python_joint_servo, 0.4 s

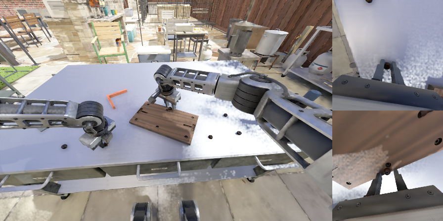R joints 80 7 -90 63 -113 86 98, 558 -46 44, 20 -17 -97, 65 76 0, 33. L joints 93 53 -117 123 -113 79 138, 370 251 18, 11 23 -97, 90 -44 0, 19. Torso joints 334. Base. Head -2 45. Camera 121 -3 450, 71 -3 -71, -4 -100 0
right.servo_j([1.399, 0.125, -1.573, 1.107, -1.973, 1.509, 1.712])
right.gripper.move(0.033)
left.servo_j([1.632, 0.922, -2.050, 2.140, -1.968, 1.380, 2.417])
left.gripper.move(0.019)
torso.move(0.334)
base.move(0.000, 0.000, 0.000)
head.move(-0.042, 0.784)

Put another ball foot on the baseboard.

right.servo_j([1.458, 0.324, -1.536, 1.432, -1.919, 1.537, 1.570])
left.servo_j([1.709, 0.912, -1.978, 2.140, -1.854, 1.455, 2.361])
left.gripper.move(0.015)
